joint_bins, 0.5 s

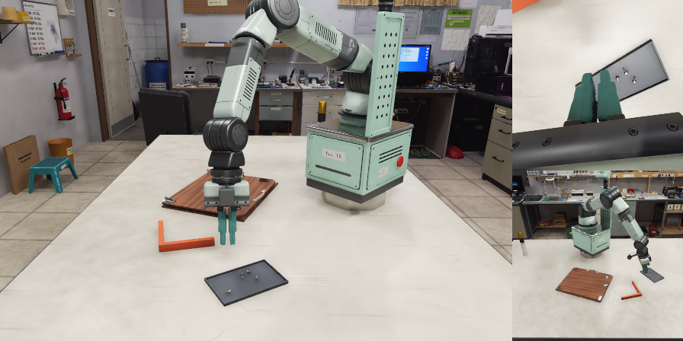R joints -72 60 22 92 -18 23 -41, -16 528 68, -18 15 -97, -65 -76 0, 9. Camera -596 1012 487, 67 -66 -33, -70 -72 1

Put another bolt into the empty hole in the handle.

124 137 142 127 126 112 122 26
